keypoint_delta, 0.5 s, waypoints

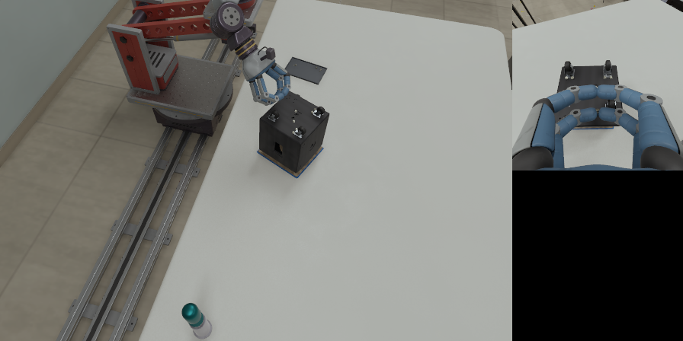R 69 768 734, 58 66 -48, -63 -1 -78, 0, tips 19 -7 129, 18 6 129, -18 9 130, -18 -9 130. Base. Camera 1001, 0 84 54, 100 0 0

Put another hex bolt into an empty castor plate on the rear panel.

R474542507531439475531439475t500501499i500498499m500495497r500505497 B500500500
